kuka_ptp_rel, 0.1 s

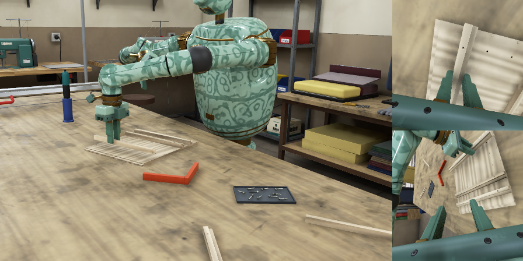R joints 83 51 -69 138 -129 58 65, 442 -29 203, 32 77 -56, 30 -64 -71, 45. L joints 104 11 -107 52 -106 91 -57, 654 117 43, 0 0 -100, -93 -36 1, 19. Torso joints 210. Base. Camera 1179 1357 439, -55 -79 -26, -82 57 2

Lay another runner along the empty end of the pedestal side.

L: PTP_REL {A1 -0.43, A2 -0.04, A3 -0.02, A4 -0.20, A5 -0.04, A6 -0.41, A7 0.06}
L: GRIP(0.0)
